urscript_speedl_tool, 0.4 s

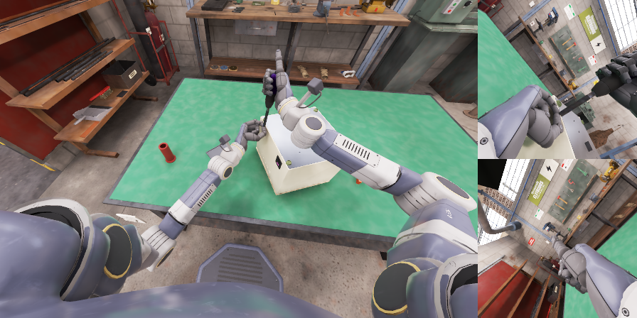R 50 243 486, -87 -13 47, 48 -7 87, 0, tips 65 95 80, 22 34 65, 6 31 59, -11 28 52, -28 41 71. L 105 426 453, 96 -10 26, 26 -1 -97, 0, tips 17 -41 105, 19 -53 107, 7 -44 65, -10 -42 58, -21 -41 53. Base. Camera 1378, 0 82 58, 100 0 0

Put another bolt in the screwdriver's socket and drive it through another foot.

speedl(in_tool([-0.005, 0.001, 0.000, 0.00, 0.00, 0.00]), a=5) # right
rq_move(255) # right
set_thumb([0.000, 0.000, 0.000]) # right
set_index([0.000, 0.000, 0.000]) # right
set_middle([0.000, 0.000, 0.000]) # right
set_ring([0.000, 0.000, 0.000]) # right
set_little([0.000, 0.000, 0.000]) # right
speedl(in_tool([0.000, 0.000, 0.000, 0.00, 0.00, 0.00]), a=5) # left
rq_move(255) # left
set_thumb([0.000, 0.000, 0.000]) # left
set_index([0.000, 0.000, 0.000]) # left
set_middle([0.000, 0.000, 0.000]) # left
set_ring([0.000, 0.000, 0.000]) # left
set_little([0.000, 0.000, 0.000]) # left
set_base([0.000, 0.000, 0.000])
